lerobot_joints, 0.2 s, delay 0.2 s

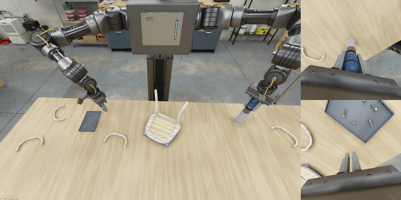R joints 77 63 -103 120 -60 -13 3, 395 -337 53, 5 20 -98, -64 -74 -19, 9. L joints 115 65 -130 111 -70 4 -98, 428 474 154, 0 0 -100, -77 -63 1, 35. Torso joints 735. Base. Camera 910 -15 713, -67 -5 -74, -5 100 -2
{"right_j1.pos": 77.4, "right_j2.pos": 62.6, "right_j3.pos": -103.4, "right_j4.pos": 120.5, "right_j5.pos": -59.6, "right_j6.pos": -12.8, "right_j7.pos": 3.0, "right_grip.pos": 8, "left_j1.pos": 114.7, "left_j2.pos": 65.3, "left_j3.pos": -130.4, "left_j4.pos": 111.0, "left_j5.pos": -70.0, "left_j6.pos": 3.5, "left_j7.pos": -97.8, "left_grip.pos": 32, "t1.pos": 735.0, "forward.pos": 0.0, "left.pos": 0.0, "turn_left.pos": 0.0}

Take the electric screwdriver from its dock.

{"right_j1.pos": 79.5, "right_j2.pos": 63.8, "right_j3.pos": -105.7, "right_j4.pos": 112.9, "right_j5.pos": -67.6, "right_j6.pos": -13.1, "right_j7.pos": -20.3, "right_grip.pos": 8, "left_j1.pos": 114.8, "left_j2.pos": 65.3, "left_j3.pos": -130.3, "left_j4.pos": 111.1, "left_j5.pos": -70.1, "left_j6.pos": 3.5, "left_j7.pos": -97.8, "left_grip.pos": 0, "t1.pos": 734.9, "forward.pos": 0.0, "left.pos": 0.0, "turn_left.pos": 0.0}
